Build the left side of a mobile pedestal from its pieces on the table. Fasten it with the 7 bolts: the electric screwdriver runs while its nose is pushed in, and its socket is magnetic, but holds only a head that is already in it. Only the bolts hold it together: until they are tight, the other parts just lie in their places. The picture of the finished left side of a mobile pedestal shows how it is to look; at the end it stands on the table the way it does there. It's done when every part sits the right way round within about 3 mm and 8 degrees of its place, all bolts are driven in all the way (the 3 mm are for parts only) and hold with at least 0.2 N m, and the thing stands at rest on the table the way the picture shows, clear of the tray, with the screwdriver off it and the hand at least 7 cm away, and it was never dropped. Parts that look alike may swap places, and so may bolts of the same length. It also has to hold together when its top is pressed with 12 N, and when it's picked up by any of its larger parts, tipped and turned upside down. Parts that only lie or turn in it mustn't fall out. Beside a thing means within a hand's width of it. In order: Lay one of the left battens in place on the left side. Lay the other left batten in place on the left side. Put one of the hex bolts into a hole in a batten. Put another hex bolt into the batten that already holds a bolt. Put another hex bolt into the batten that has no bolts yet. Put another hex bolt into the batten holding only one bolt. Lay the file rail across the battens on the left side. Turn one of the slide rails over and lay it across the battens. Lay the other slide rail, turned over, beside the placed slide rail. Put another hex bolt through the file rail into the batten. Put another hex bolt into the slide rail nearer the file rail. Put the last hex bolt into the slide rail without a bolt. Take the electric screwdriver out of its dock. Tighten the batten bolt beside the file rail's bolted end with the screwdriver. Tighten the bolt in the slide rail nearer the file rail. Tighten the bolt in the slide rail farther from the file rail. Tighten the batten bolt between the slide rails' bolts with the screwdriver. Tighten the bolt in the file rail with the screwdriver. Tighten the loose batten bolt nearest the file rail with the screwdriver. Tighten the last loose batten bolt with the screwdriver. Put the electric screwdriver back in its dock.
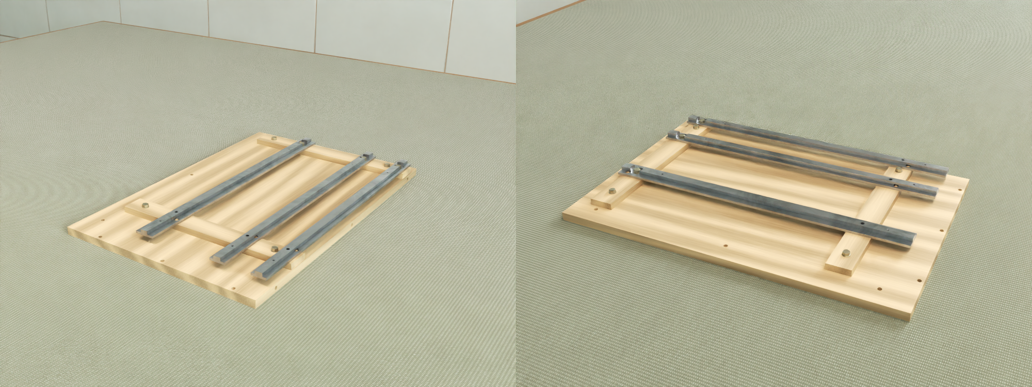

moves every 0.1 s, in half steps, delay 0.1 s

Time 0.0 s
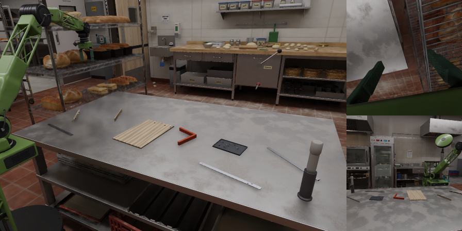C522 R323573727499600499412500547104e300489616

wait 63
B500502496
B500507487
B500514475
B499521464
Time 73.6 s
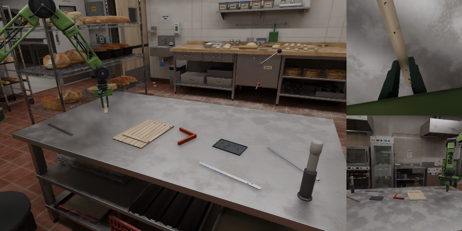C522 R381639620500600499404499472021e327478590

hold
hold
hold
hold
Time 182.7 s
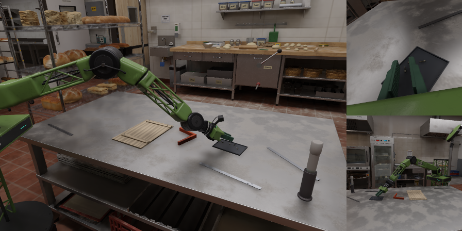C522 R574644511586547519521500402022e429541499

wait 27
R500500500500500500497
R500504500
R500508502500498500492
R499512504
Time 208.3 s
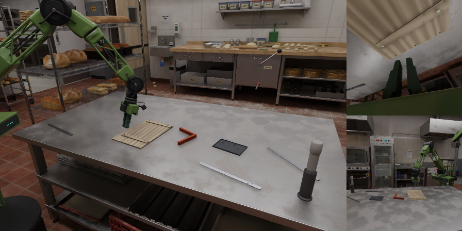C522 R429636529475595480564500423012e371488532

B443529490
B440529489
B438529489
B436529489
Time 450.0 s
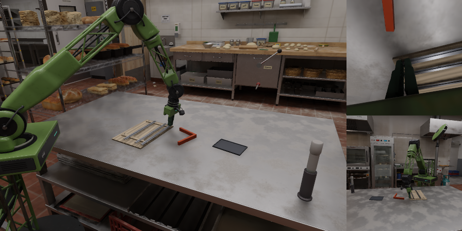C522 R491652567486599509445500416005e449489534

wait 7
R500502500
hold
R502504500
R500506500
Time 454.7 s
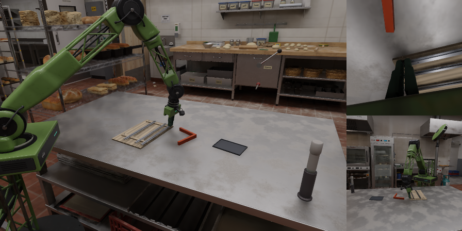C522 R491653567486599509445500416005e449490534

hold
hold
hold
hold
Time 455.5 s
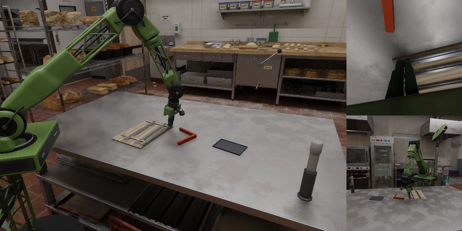C522 R491653567486599509445500416005e449490534

hold
hold
hold
hold
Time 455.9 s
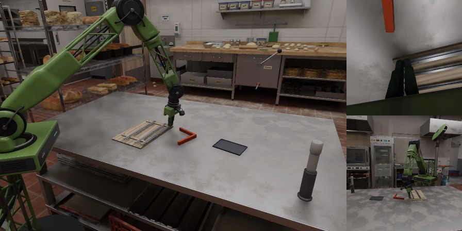C522 R491653567486599509445500416005e449490534

hold
R500504500502500502500
R500502502505500509500
R500502502508500515500
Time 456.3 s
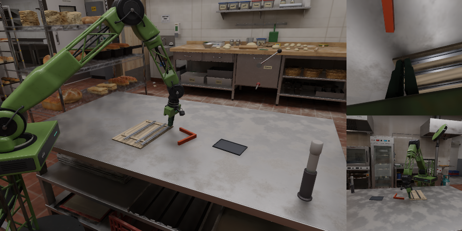C522 R491653567485598510445500416005e450490533

R500502500512500516500
R502502498509500509506
R505504497493500491500
R507504495485502478500
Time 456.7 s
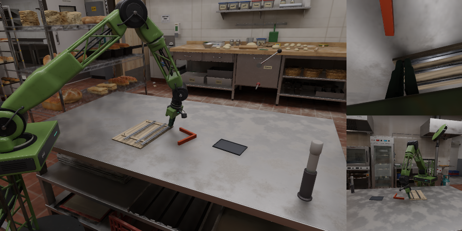C522 R491653567476596516446500416009e453493530

R505498497490500484500
R502488498
R502470500
R500454500
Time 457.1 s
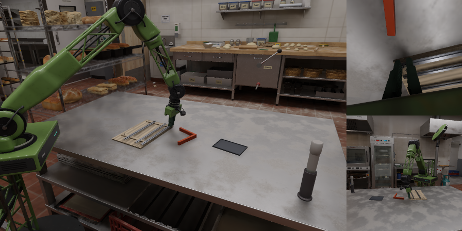C522 R492652566485598509445499416012e450490533

R500448500
R500450500
R500462498
R500478498
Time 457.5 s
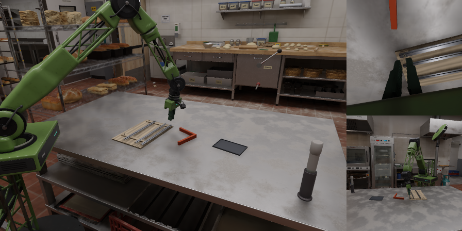C522 R492641566485599509445500416012e445483530

R500490500
hold
hold
hold
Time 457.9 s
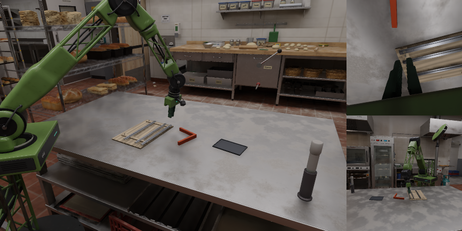C522 R492638566485599509445500416012e443481529

hold
hold
hold
hold
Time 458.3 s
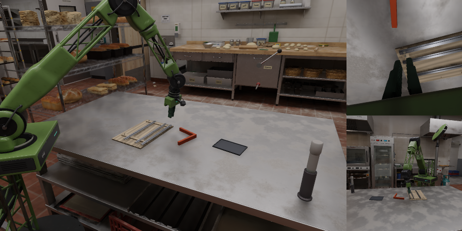C522 R492638566485599509445499416012e443481529

hold
hold
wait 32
B502498497
B509493488
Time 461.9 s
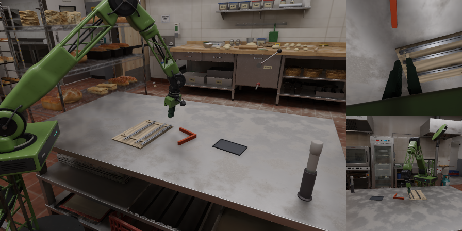C522 R492638566485599509445499416012e443481529

B519485475
B528477462
B537472451
B544470443
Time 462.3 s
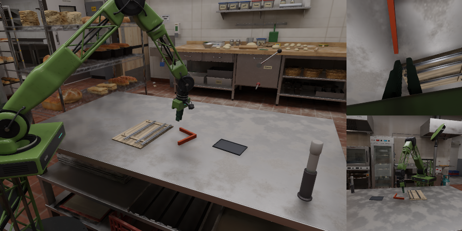C522 R507638549486599510440499420012e456481515

B549468438
B553469435
B555472435
B553476439
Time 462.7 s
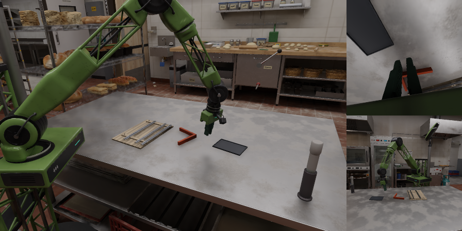C522 R543638500488599513426500433012e487481477

B548481445
B541486453
B533490463
B523494474
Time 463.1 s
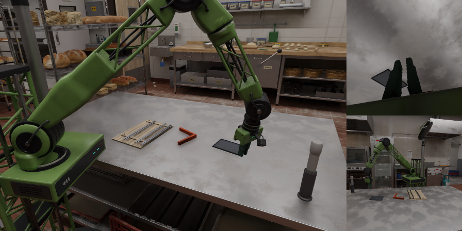C522 R570638454490598515415500447012e511481441

B511498488
hold
hold
hold
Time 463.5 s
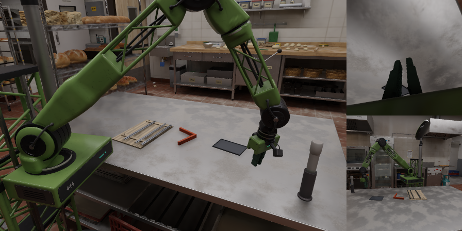C522 R577638441491598515413500451012e516481431

hold
hold
hold
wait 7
R498494500500502500500
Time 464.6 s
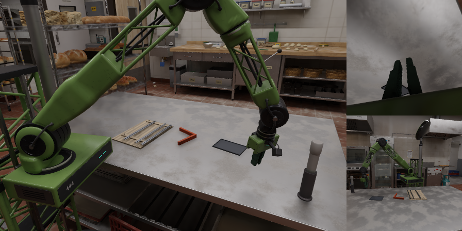C522 R576638442491599515413499451012e516481432

R496484497498508500500
R493468491496516499500
R492448485496526499500
R489428480494534499500
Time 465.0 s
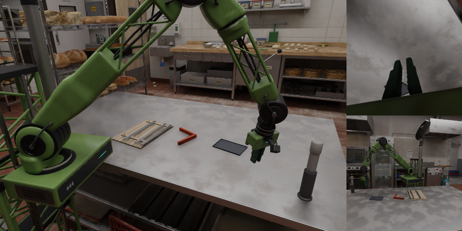C522 R575633440493599514409499459012e514478431

R487416480492542501500
R493414477492544501504
R504420470492540501500
R521430463492536501508
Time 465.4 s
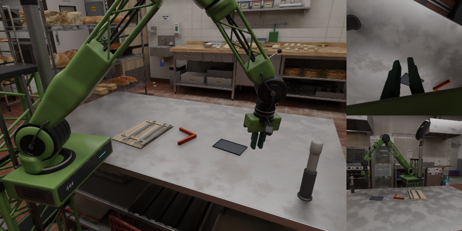C522 R574614435497599510401498490016e502465430

R542440459492530499500
R556448457494526499508
R563452454496526501500
R567456451496524501509
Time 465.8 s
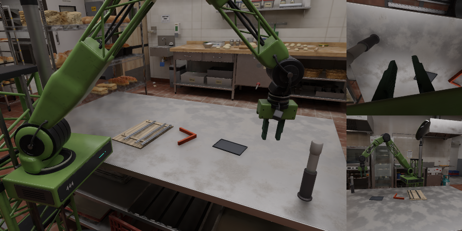C522 R583601426498600505401498513034e497461427

R567456451494524499500
R567456451494524499508
R568456449496524499500
R563462452496522499508
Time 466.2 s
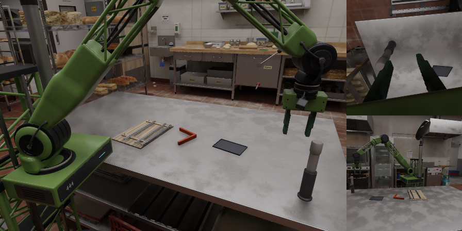C522 R598591415498600502405498532053e501465422

R554464459494518499500
R543470470496514499500
R529482480498510498500
R516490490498506498500
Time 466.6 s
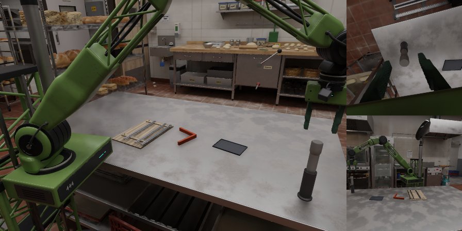C522 R609584407499600499410499544062e506470418

hold
R502500500
hold
hold
hold
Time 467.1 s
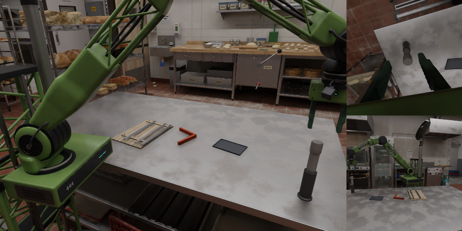C522 R611583406499600499411500545062e507471418

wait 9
R500502502
R501508504
R505518511500500500496
R511534522
R514548530
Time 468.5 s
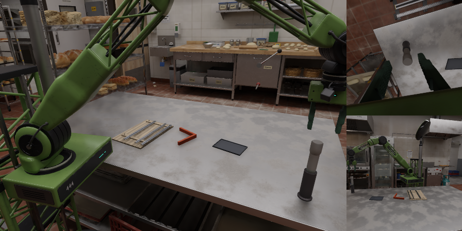C522 R611585407499600499411500545057e507472418

R516558532
R514560528
R511560522
R506558513500500500492
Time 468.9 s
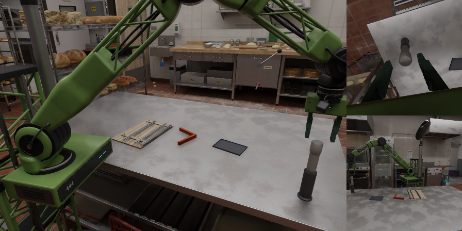C522 R614597414499600499411500545058e513478422

R501554504
R500554502
R500548500
R500538500
